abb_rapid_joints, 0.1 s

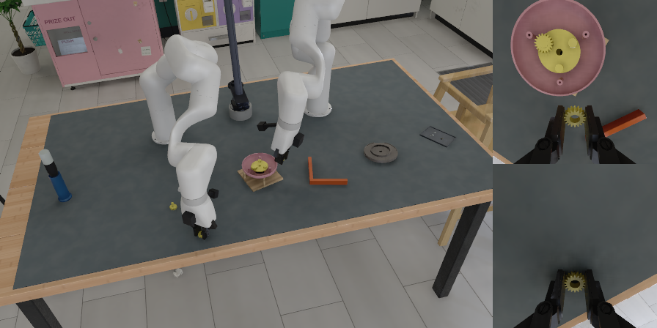R joints 48 50 -50 99 47 54 -161, 633 -262 25, 0 0 -100, 65 76 0, 23. L joints 46 12 -15 122 17 50 -116, 450 58 116, -13 -13 -98, -70 71 0, 23. Camera 1552 -257 1082, -74 13 -66, 22 97 -6
T_ROB_R: MoveAbsJ [48.2,50.2,-50.4,99.1,46.9,54.3,-160.9], vmax, fine, tool0;
T_ROB_R: g_MoveTo 23.3;
T_ROB_L: MoveAbsJ [45.9,11.9,-15.4,122.1,17.2,50.4,-116.1], vmax, fine, tool0;
T_ROB_L: g_MoveTo 23.3;

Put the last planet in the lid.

T_ROB_R: MoveAbsJ [48.2,50.5,-50.1,99.2,47.1,54.1,-160.9], vmax, fine, tool0;
T_ROB_R: g_MoveTo 0.5;
T_ROB_L: MoveAbsJ [47.4,13.6,-13.0,120.5,19.5,50.1,-113.2], vmax, fine, tool0;
T_ROB_L: g_MoveTo 0.4;
